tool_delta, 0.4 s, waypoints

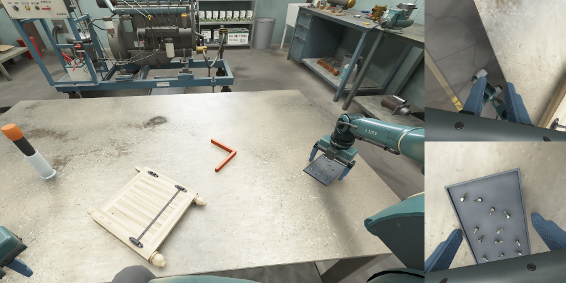R 439 568 502, 0 100 0, 61 0 -79, 108. L -402 474 112, 1 100 -1, 50 0 87, 30. Base. Head -20 41. Camera 580, 0 66 75, 100 0 0

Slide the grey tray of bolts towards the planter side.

R500500500500500499457 L500500500 B500500500
